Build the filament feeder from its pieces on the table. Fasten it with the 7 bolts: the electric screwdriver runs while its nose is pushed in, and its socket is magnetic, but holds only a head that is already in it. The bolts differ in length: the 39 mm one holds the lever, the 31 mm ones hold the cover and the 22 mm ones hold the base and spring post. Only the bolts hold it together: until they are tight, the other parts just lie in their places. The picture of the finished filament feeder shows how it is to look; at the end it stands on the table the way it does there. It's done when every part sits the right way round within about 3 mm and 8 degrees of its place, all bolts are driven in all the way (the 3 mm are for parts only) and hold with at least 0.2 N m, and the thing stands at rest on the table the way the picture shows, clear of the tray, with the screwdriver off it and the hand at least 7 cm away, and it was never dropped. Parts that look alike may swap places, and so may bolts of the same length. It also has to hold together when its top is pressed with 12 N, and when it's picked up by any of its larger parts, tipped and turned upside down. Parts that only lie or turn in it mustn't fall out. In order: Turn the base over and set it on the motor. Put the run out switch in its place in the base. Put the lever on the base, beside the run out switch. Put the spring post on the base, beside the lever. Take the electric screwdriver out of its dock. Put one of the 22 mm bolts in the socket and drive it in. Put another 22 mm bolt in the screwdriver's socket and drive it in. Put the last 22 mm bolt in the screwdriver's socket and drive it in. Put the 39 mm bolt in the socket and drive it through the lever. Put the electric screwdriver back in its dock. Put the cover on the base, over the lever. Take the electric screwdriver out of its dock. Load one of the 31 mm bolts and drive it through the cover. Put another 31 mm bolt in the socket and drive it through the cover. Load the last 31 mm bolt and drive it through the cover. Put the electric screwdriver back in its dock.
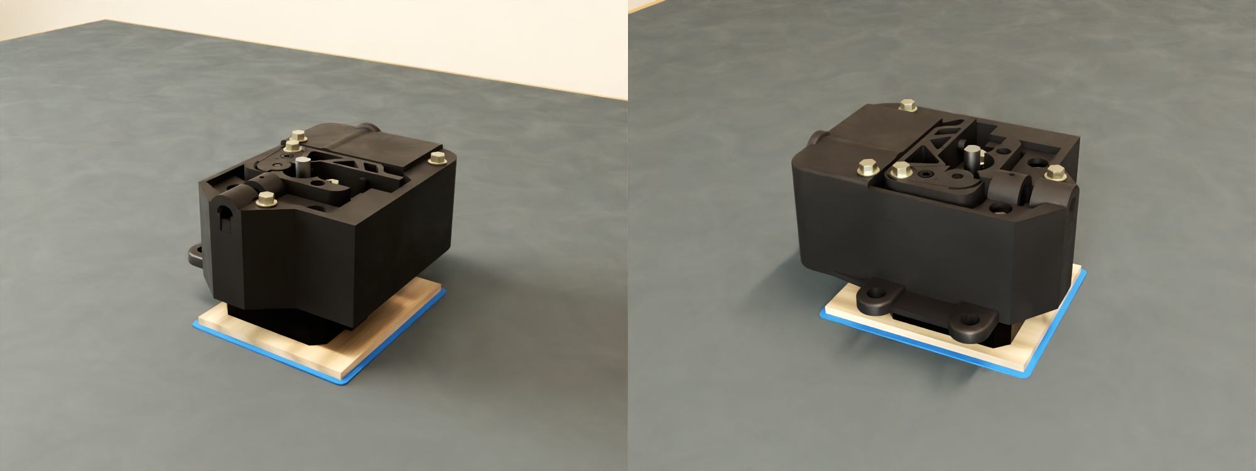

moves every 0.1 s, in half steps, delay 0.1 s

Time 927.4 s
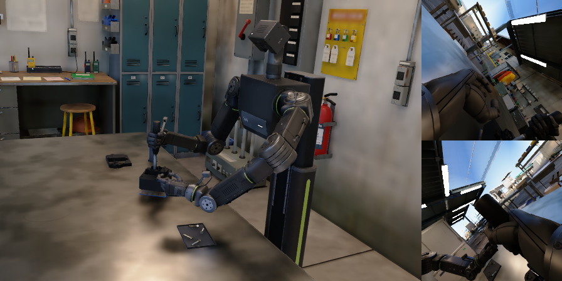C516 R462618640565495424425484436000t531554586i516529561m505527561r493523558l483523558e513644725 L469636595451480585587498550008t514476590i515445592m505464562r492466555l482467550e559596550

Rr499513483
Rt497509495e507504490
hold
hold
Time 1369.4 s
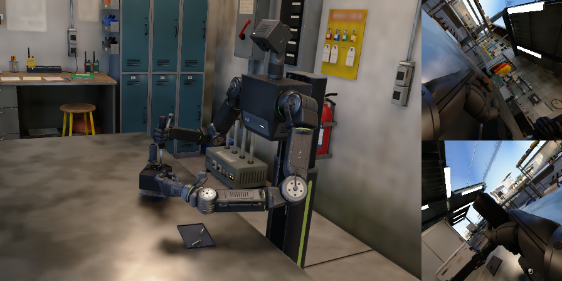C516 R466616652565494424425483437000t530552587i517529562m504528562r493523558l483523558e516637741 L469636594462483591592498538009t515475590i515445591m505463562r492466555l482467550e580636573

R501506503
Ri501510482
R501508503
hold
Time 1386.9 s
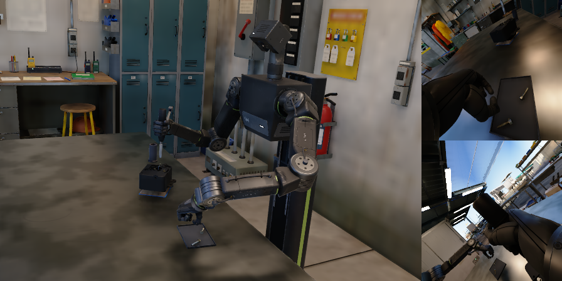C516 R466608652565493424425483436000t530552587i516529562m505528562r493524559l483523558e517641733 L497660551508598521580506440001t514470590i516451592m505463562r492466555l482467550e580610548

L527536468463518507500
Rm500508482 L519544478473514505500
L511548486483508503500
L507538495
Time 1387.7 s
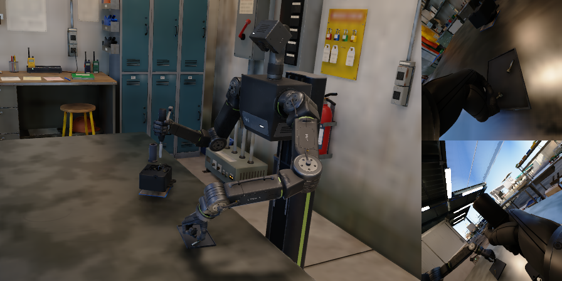C516 R466608652565493424425483436000t530552587i516529562m505528562r493523558l483523558e517641733 L501671544505600495572493431001t514470590i516451592m505463562r492466555l482467550e583610548

Rm499508481
hold
hold
hold
hold
hold
hold
Rm500508481
hold
hold
hold
hold
hold
Rm501508482
Rl499512480
hold
hold
hold
hold
Rr499511484
Rm500508481
hold
Rl498512481
hold
Rm499508482
Rl499512481
hold
hold
Rl498511481
hold
hold
Rm500508481
hold
hold
hold
hold
Ri501510482
hold
Rm501508482
hold
hold
hold
hold
Rl499511480
Rm500508481
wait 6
Rm499508482
hold
Ri502510482
hold
hold
L502500501
Rm500508481 L502504501500498500500
L501508503
L501510503
Rr498511484l498511480 L502510501
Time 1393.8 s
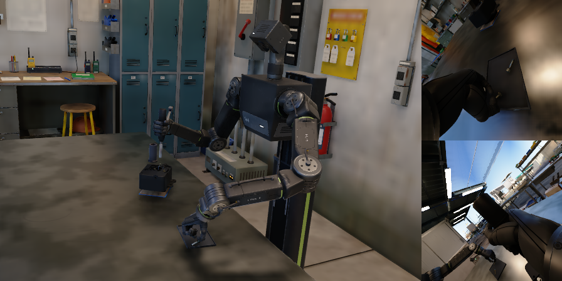C516 R466608652565493424425483436000t530552587i516529562m504528562r493524558l483523558e517641733 L501672544505600495573493432001t514470590i516451592m505463562r492466555l482467550e583611548

L502510501
L502510501
L502510501
Rm501508482r499511484 L502508501
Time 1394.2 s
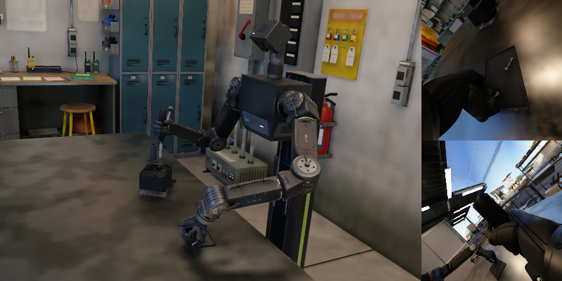C516 R466608652565493424425483436000t530552587i516529562m504528562r492523558l482523558e517641733 L501674544505600495573493432001t514470590i516451592m505463562r492466555l482467550e583612549

L502506501
L502504501
L504504502
Rl499512480
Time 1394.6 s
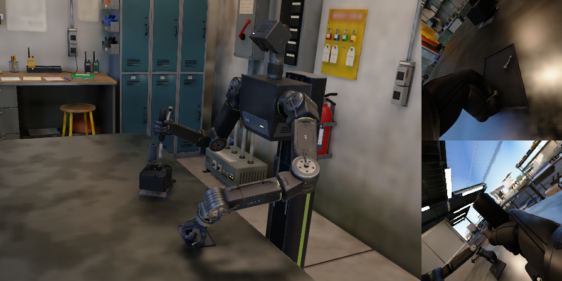C516 R466608652565493424425483436000t530552587i516529562m505528562r493523558l482523558e517641733 L501675544505600495573493432001t514470590i516451592m505463562r492466555l482467550e582612549

L504502502
L502498501
Rm500508482 Li499499500
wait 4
Rm499508481
hold
hold
hold
Lt500498499i500501499
Rl498511481 L502500501t501494497i501506497m500500499r500500499l500500499
Lt502490495i502509495m500500497r500500498l501500498
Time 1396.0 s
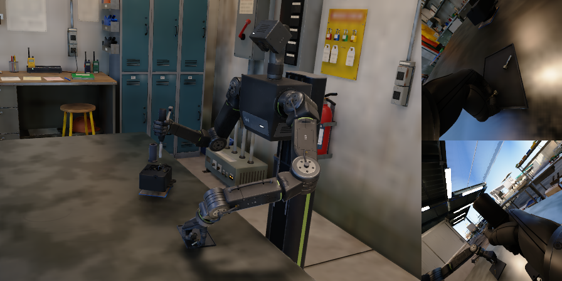C516 R466608652565493424425483436000t530552587i516529562m504528562r493523558l483523558e517641733 L501676544505600495573493432000t514470590i515451591m505463562r492466555l482467550e582612549

Rt499510494m500508482 Lt502486492i503512493
Lt502487493i503512493m500500497r500500498l501500498
Rr499511484 L501500503m500500497r500500498l500500498
Lt502488493i503513492r500500498l500500498
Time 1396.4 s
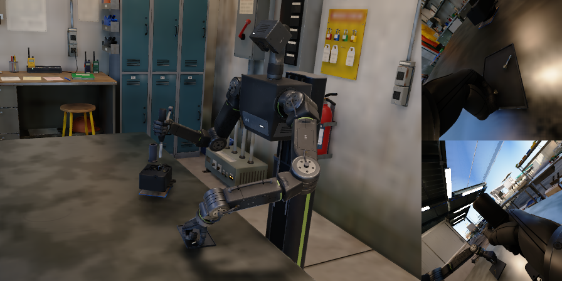C516 R466608652565493424425483436000t530552587i516529562m504528562r493523558l482523558e517641733 L501676544505600495573493432000t515465588i516454590m505463559r492466553l483467548e582612549

Lt502487493m500500497r500500498l500500498
Lr500500498
L502502501m500500498r500500498l500499498
Rm501508481 Lm500500498r500500498
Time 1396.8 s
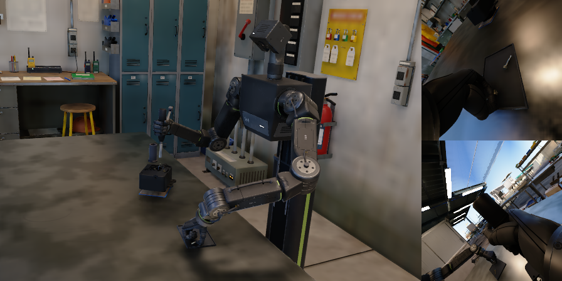C516 R466608652565493424425483436000t531552587i516529562m504528562r493524558l482523558e517641733 L501676544505600495573493432000t515465588i516454590m505463555r492466550l482467545e582612549

L502500501r500499498l500499498
Rl499512480 Lm500499498
Rt498511493 Lr500499499l500499499
Lr500499499
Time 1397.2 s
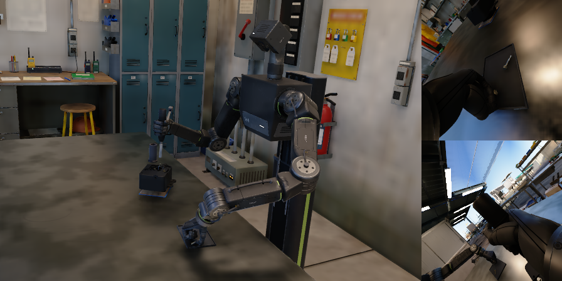C516 R466608652565493424425483436000t531552587i516529562m505528562r493524558l483523558e517641733 L501676544505600495573493432000t515465588i516454590m506462553r492465548l482466543e582612549

hold
Rm500508482
hold
Le498526517
hold
Rl498511480
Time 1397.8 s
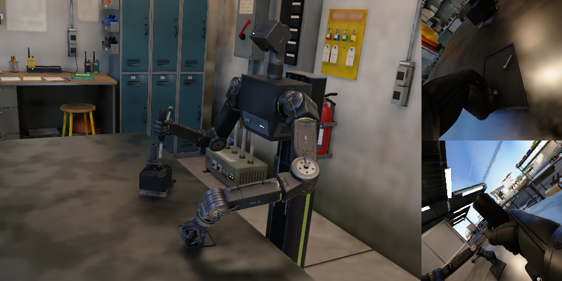C516 R466608652565493424425483436000t531552587i516529562m505528562r493524558l483523558e517641733 L501676544505600495573493432000t515465588i516454590m506462553r492464547l482465543e582613550

Rm499508482
hold
Li503513491
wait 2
Rt497511493
hold
L504490502
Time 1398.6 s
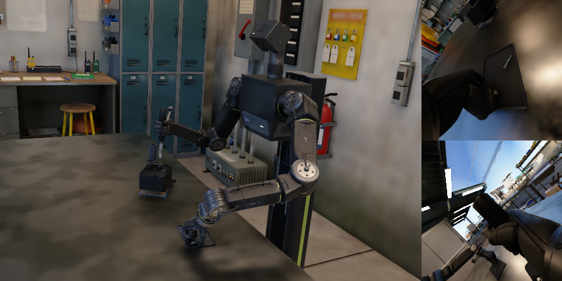C516 R466608652565493424425483436000t530552587i516529562m504528562r493524558l482523558e517641733 L501676544505600495573493432000t515465588i516454590m506462553r492464547l482465543e582615551

Rm500508481 L504478502
Rt498511493 L499464506504496500500
L494456513513494500500
L488458521524488496500
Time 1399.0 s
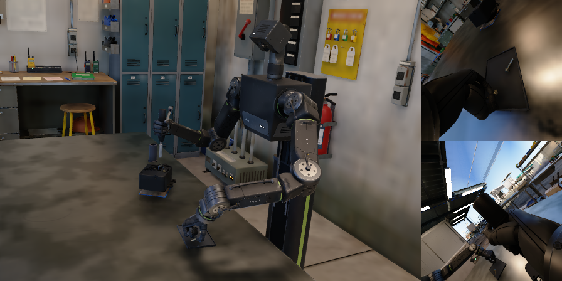C516 R466608652565493424425483436000t530552587i516529562m504528562r493524558l482523558e517641733 L501672545505600497574494433000t515465589i516454590m506462553r492464547l482465543e583615551

L481466529533484496500
L477474533538480494500e475504506
Rm501508482 L476476535542480496500e476500504
L478476536543480494500
